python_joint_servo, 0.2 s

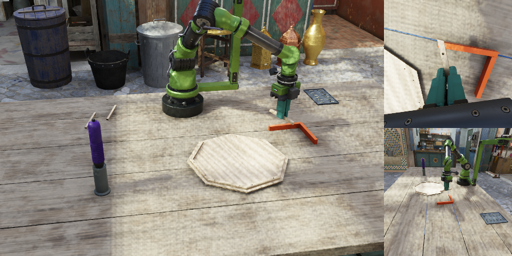R joints -6 42 62 104 -62 71 40, 259 323 845, -1 0 -100, -40 91 0, 8. Camera 1481 -205 1527, -86 14 -50, 16 99 1
arm.servo_j([-0.104, 0.732, 1.079, 1.820, -1.083, 1.243, 0.701])
arm.gripper.move(0.008)

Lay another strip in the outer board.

arm.servo_j([-0.029, 0.672, 1.088, 1.892, -1.029, 1.197, 0.834])
arm.gripper.move(0.000)
